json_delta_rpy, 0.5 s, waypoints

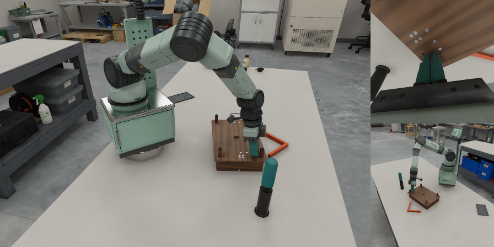R 349 344 88, 15 11 -98, -60 80 0, 6. Camera 920 -245 697, -76 39 -52, 46 89 -2

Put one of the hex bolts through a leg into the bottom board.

{"arm": {"position": {"x": 0.1, "y": 0.2, "z": -4.2}, "grip": 0.00}}
